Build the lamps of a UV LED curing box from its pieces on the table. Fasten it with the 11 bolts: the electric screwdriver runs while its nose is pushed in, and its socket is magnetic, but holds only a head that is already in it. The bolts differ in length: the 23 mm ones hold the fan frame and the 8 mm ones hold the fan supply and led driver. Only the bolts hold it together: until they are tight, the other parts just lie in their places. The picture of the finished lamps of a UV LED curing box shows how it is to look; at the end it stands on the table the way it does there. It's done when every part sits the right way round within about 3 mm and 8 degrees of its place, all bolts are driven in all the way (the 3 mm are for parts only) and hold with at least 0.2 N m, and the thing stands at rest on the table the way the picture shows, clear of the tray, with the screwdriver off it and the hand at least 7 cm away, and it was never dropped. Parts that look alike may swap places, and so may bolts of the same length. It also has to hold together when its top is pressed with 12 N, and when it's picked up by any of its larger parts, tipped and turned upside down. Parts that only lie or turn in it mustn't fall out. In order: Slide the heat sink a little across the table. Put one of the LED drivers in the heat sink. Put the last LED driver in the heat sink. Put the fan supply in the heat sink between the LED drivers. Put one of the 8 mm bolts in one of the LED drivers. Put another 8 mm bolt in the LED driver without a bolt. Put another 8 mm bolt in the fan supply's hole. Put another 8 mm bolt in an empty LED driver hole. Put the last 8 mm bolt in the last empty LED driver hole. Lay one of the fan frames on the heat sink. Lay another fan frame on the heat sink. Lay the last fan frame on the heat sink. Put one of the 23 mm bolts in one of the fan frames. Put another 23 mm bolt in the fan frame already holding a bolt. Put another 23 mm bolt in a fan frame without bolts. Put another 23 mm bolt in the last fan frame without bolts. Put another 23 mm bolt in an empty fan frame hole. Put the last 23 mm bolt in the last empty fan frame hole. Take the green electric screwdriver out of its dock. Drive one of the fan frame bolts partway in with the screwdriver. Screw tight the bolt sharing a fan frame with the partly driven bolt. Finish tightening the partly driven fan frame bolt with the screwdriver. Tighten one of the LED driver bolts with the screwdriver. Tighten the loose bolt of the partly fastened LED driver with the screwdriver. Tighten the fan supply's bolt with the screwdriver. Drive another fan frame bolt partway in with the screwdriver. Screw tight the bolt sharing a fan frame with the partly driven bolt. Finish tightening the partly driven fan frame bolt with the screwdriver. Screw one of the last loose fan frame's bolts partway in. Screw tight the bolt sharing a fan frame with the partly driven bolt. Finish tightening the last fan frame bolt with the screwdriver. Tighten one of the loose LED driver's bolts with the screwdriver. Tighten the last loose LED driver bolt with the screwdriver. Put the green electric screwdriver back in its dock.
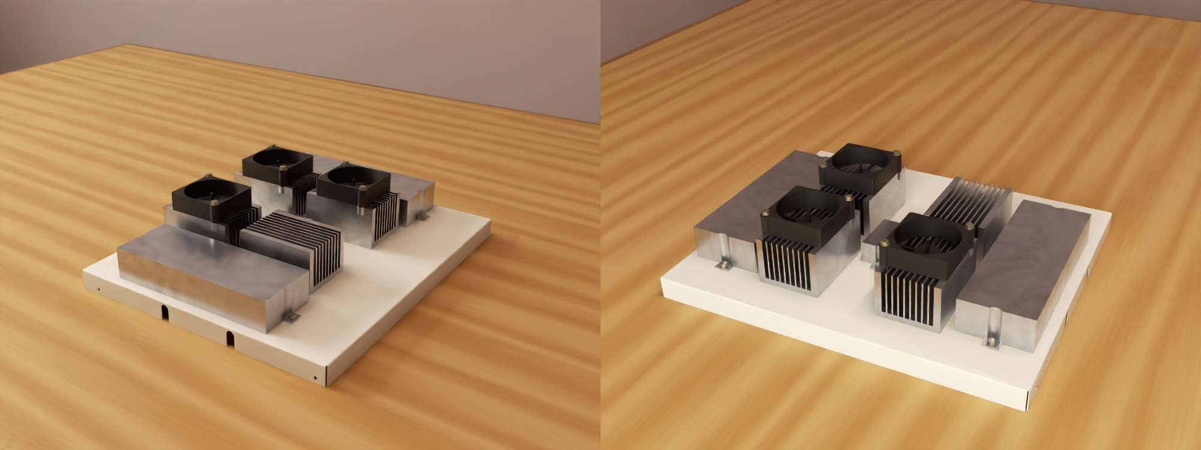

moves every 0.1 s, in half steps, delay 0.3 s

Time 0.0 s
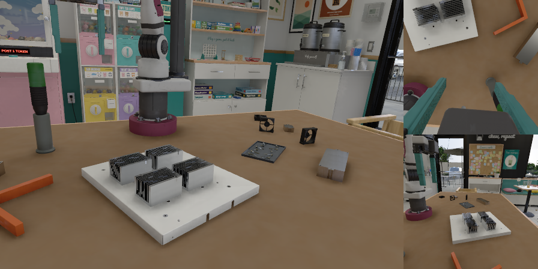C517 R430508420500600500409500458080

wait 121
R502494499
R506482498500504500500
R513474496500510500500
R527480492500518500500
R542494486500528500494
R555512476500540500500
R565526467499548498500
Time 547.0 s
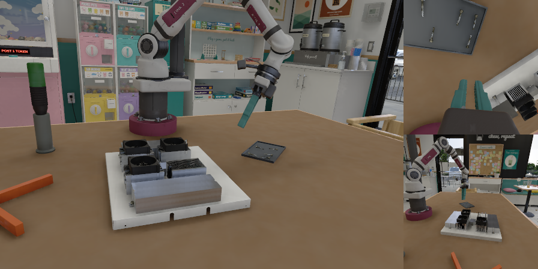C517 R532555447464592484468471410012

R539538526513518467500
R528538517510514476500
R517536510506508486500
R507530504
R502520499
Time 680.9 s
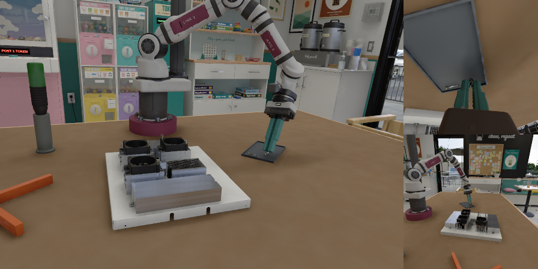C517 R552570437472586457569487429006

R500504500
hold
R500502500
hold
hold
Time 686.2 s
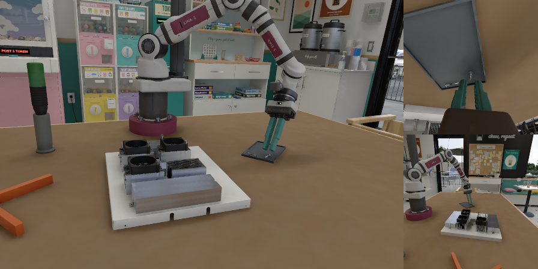C517 R552567437466582453570489430012

R501496502474500539500
R501500502476500532500
R502504501481500526500
R502508501485500521500
R501512502491500513500
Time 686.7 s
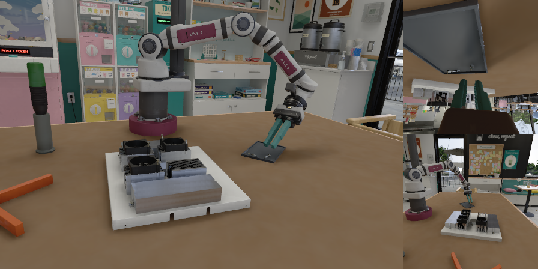C517 R552564437444557440572496431012

R500516500495500505500
R502514499
hold
hold
hold
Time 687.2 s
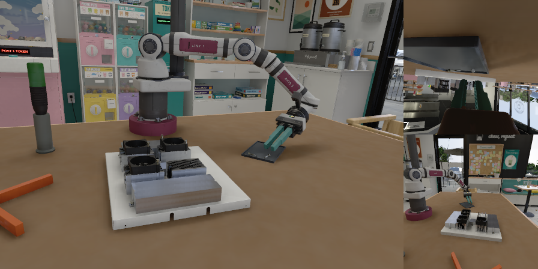C517 R553567438436541435572500430012

hold
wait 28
R499504498
R499510498500502500500
R499512498
R499510498
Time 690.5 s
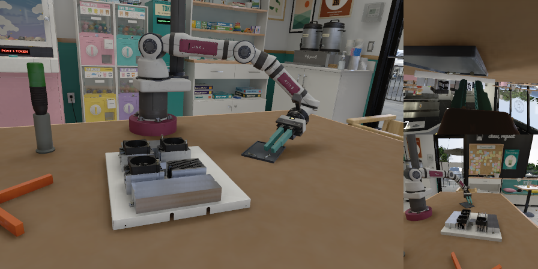C517 R553568438437541434572500430012

R500506500
R500506500
R500506500
R500504500
R500504500
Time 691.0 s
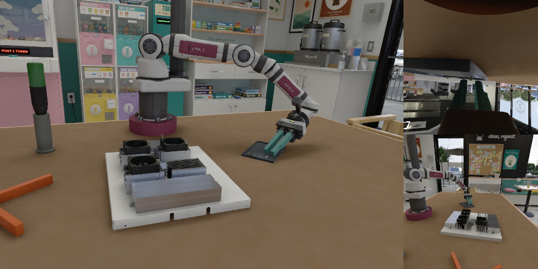C517 R553570437436541435571500430012

R500504500500500500488
hold
hold
R500500500
hold
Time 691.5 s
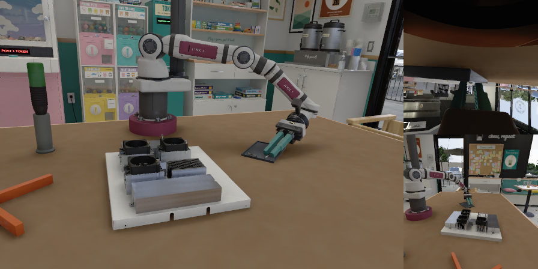C517 R553571437436541435571500430011

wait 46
R500486500
R498470499
R485456492506504498500
R468448482512510497500
R447448474521514494500
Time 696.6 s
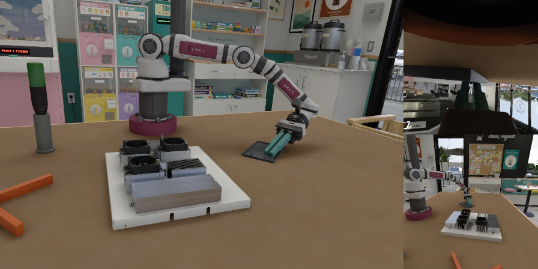C517 R553570437436541435571500430006

R432452467527516492500
R421458464530518489500
R417464463530520487500
R417470463531520485500
R416470462530520483500
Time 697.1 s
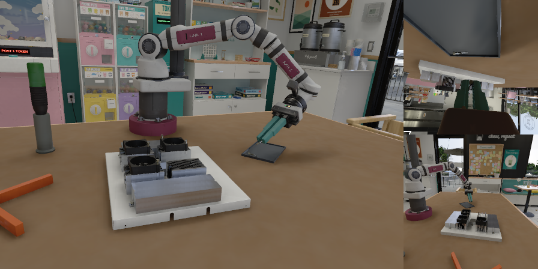C517 R541557431434554448565507424006

R414470462529520479500
R415470466529518477500
R416470468528518475500
R418472469528518473500
R419476473525516470500
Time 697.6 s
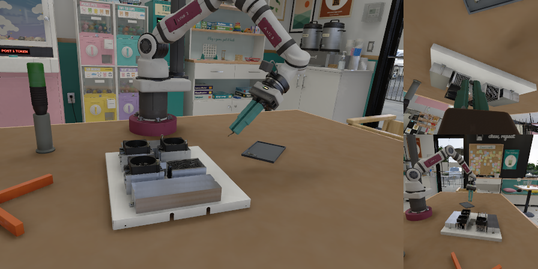C517 R521550422437573474555518418006

R418478476522516469500
R415480479519516465500
R416482482517516464500
R416482482514516463500
R415482479512516461500
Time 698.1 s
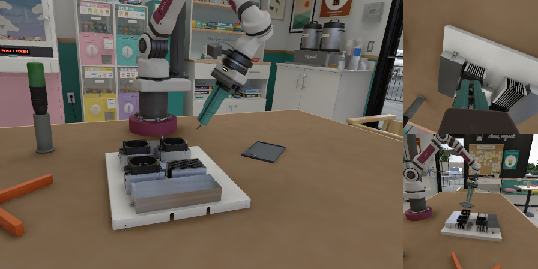C517 R500544415457590501548524416006

R412486477507516460500
R413490479503516460500
R415496481499516461500
R420502481498514463500
R430514482495512468500
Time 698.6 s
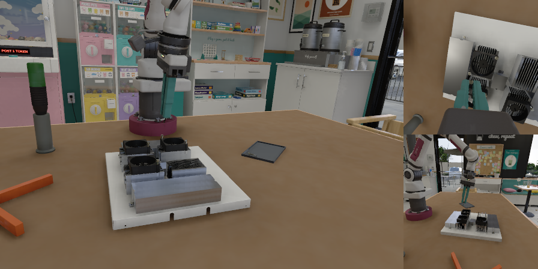C517 R476540410496599517542517411006

R441524484493510475500
R459534489495508483500
R476538495497504490500
R489532499497502497500
R496524499
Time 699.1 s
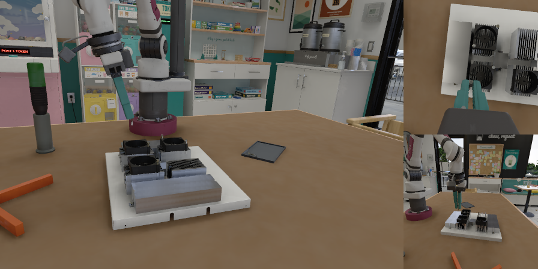C517 R459542406525596513535503407006

hold
R500504500
hold
hold
hold
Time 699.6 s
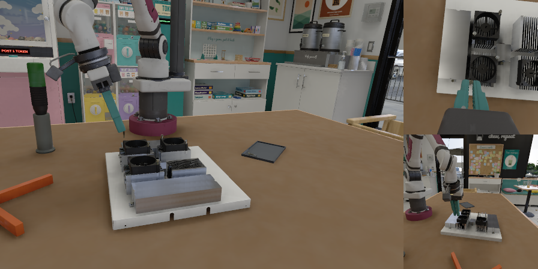C517 R455549405530595511534500406006

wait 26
R500502500
R501504502
R501506502
R501506502
R501506502
hold
hold
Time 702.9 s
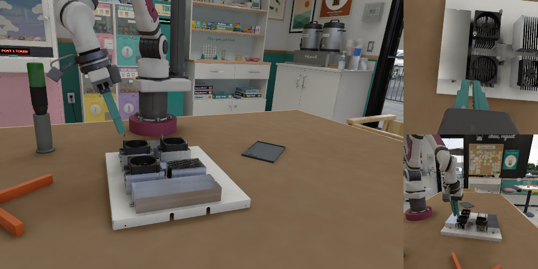C517 R456550405530595510533500406006

R500500500
R500502500
R500504500
hold
R500504500
hold
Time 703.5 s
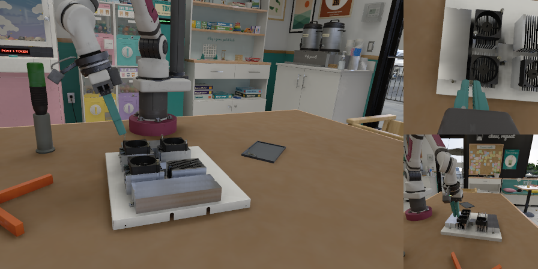C517 R456551406530595511534500406006

R500500500
hold
hold
hold
hold
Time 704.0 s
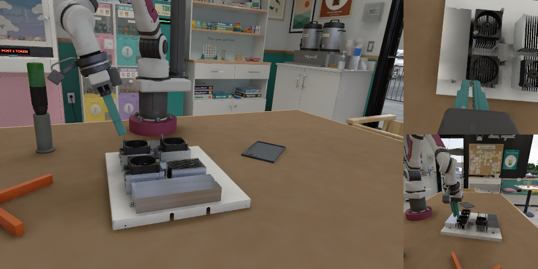C517 R456551406530595511533500406006

hold
hold
hold
hold
hold
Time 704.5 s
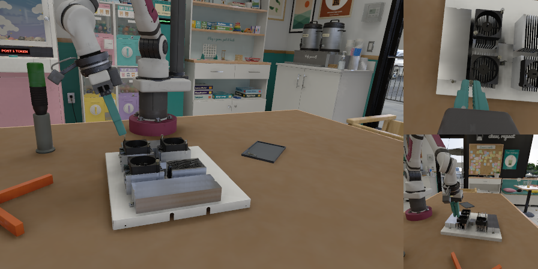C517 R456551406530595511534500406006

hold
hold
hold
hold
hold
hold
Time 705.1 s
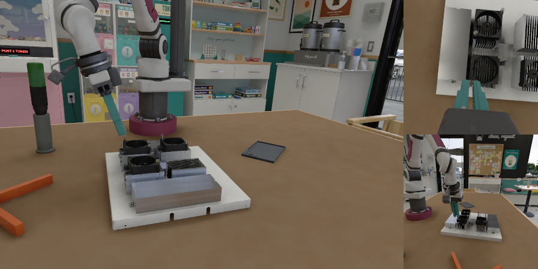C517 R456551406530595511534500406006

hold
hold
hold
hold
hold
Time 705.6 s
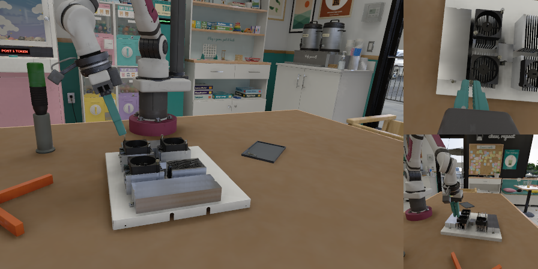C517 R456551406530595511534500406006

hold
hold
hold
hold
hold
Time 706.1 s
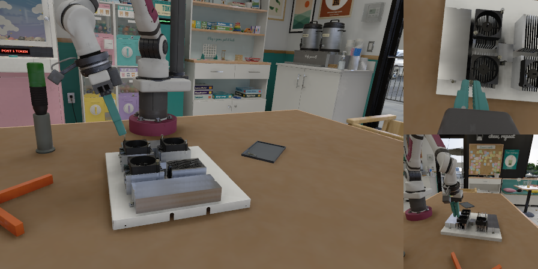C517 R456551406530595511534500406006

hold
hold
hold
R498498501
hold
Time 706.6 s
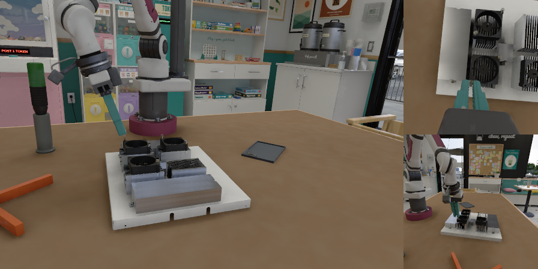C517 R456551406530595511534500406006

hold
R500498500
hold
R501500498
hold
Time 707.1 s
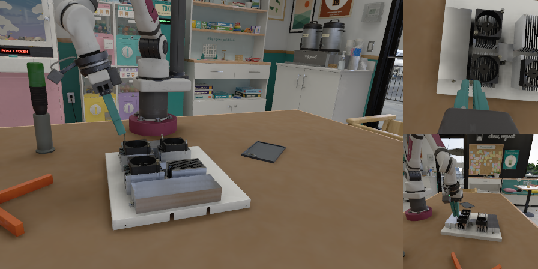C517 R455551406530595510534500406006

hold
R500502500
hold
R502502499
R502502499
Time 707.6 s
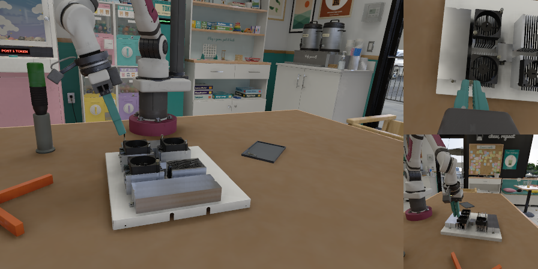C517 R456551405530595510534500406006

R500504500
hold
R500504500
hold
R500504500
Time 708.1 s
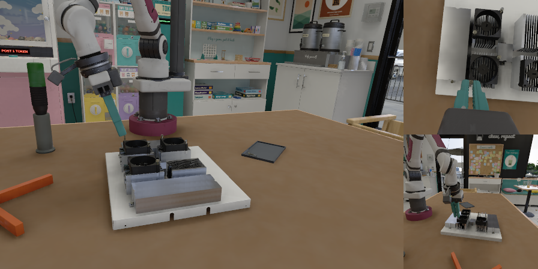C517 R456552405530595511534500406006

R499504498
R499506498
R500506500
R501508502
R501508502
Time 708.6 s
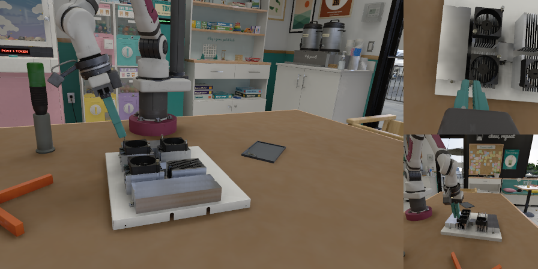C517 R456553405530595511534500406006

R500508500
hold
R499504498
R499504498
R500504500
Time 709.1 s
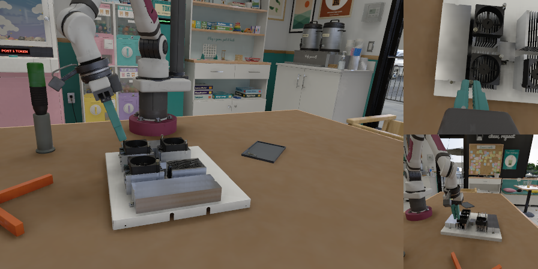C517 R456555405530595511534500406006

R500504500
hold
R500502500
hold
hold
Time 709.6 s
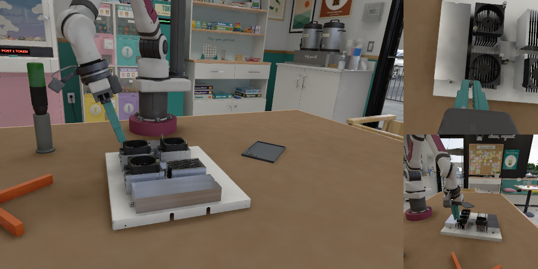C517 R456555405530595511534500406006

hold
hold
hold
hold
hold
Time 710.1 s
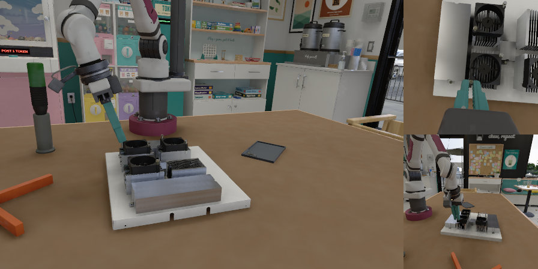C517 R456555405530595511533500406006

hold
hold
hold
hold
hold
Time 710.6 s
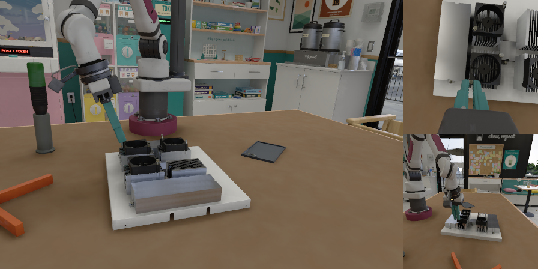C517 R456555405530595511533500406006

hold
hold
hold
hold
hold
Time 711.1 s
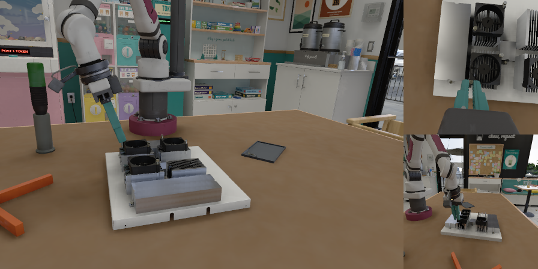C517 R456555405530595511533500406006

hold
hold
hold
hold
hold
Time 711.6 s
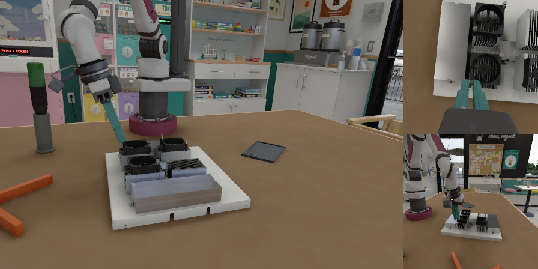C517 R456555405530595511533500406006

hold
hold
hold
hold
hold
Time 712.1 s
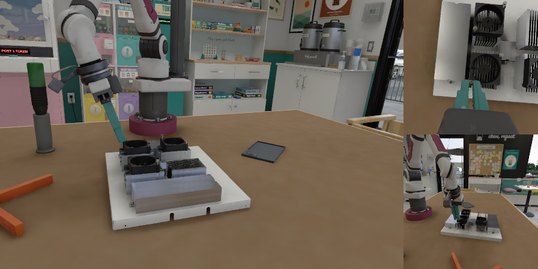C517 R456555405530595511533500406006

hold
hold
hold
hold
hold
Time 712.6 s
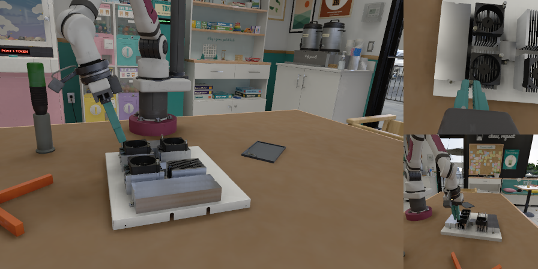C517 R456555405530595511533500406006

hold
hold
hold
hold
hold
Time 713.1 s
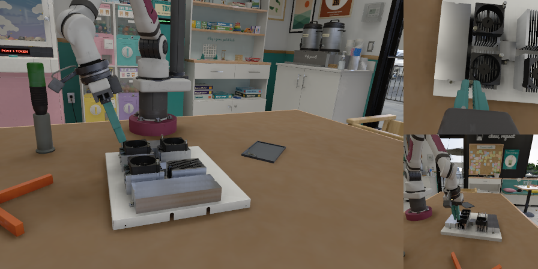C517 R456555405530595511533500406006

hold
hold
hold
hold
hold
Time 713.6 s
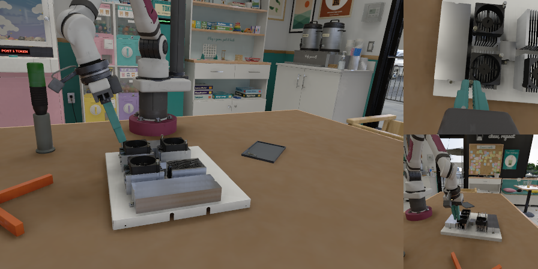C517 R456555405530595511533500406006

hold
hold
hold
hold
hold
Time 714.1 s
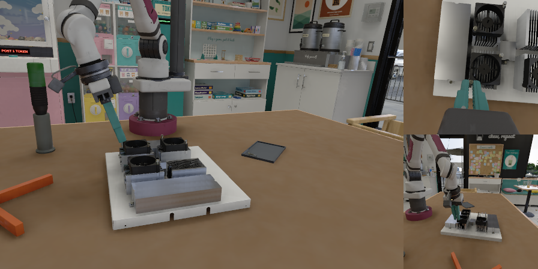C517 R456555405530595511533500406006

hold
hold
hold
hold
hold
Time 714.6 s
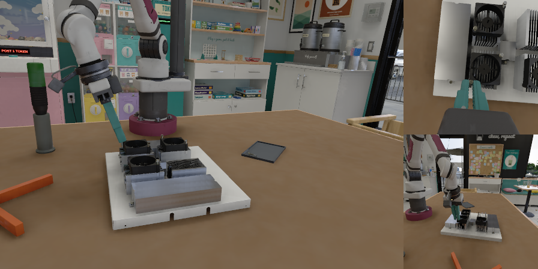C517 R456555405530595511533500406006

hold
hold
hold
hold
hold
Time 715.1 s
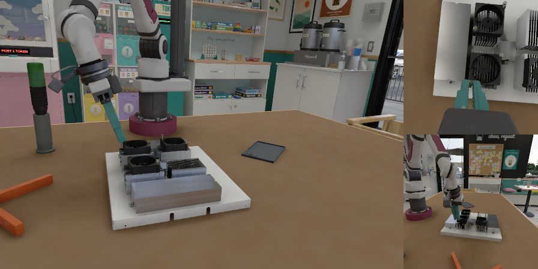C517 R456555405530595511533500406006

hold
R500502500500500500514
R500502500500500500506
hold
hold
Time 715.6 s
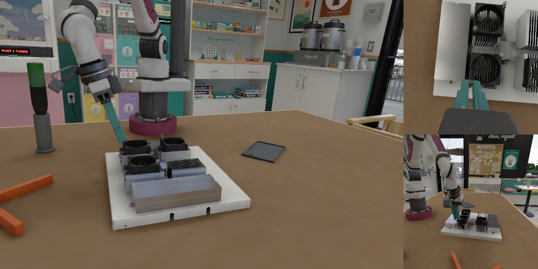C517 R456555405530595511533500406006

R500498500
R499486498
R499470498502500501500
R510460505507504504500
R527458513513508509500
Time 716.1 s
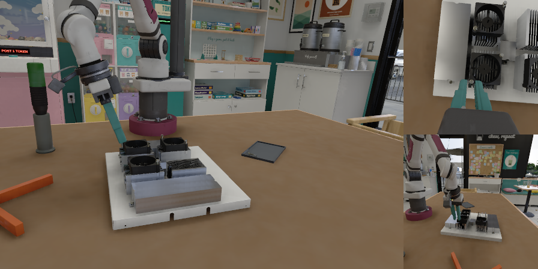C517 R456555405530595511533500406012

R552464523521512515500
R572472527529518521500
R586480532531522529500
R591490534531522535500
R591496536527524538500
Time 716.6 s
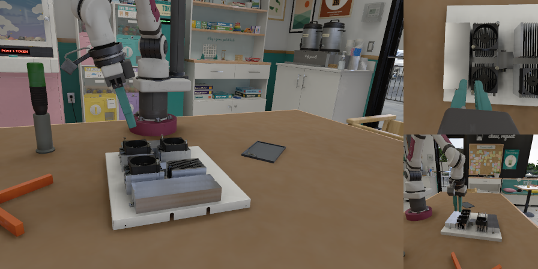C517 R465545409521595522524516404012

R588498537522524541500
R588504537517522543500
R589510535511520545500
R589518535505520546500
R587522535499520546500
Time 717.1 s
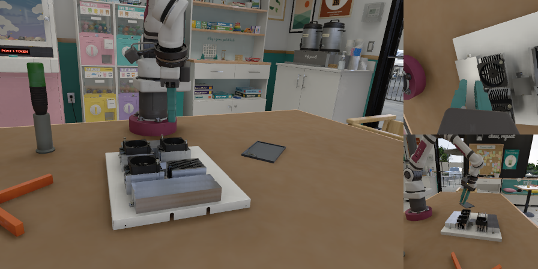C517 R488544418494592540494539408012

R584526538494518545500
R584528538490516546500
R584532540485514544500
R585538542481514543500
R585540542477512538500
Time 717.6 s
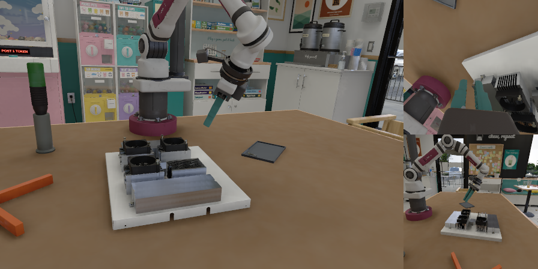C517 R508548427466584542466531411012

R583540543476510534500
R573544535479508529500
R559548525481506522500
R538550516487504514500
R522546510491502507500
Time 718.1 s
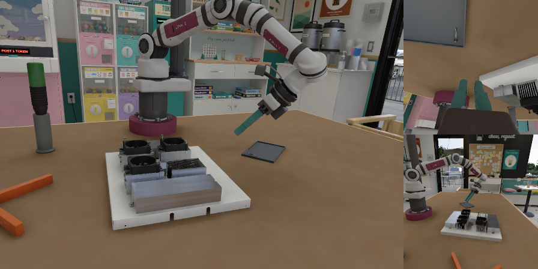C517 R529556437441574532452499413012

R510536505
R505526503
R502514501500500500500
hold
R502502499
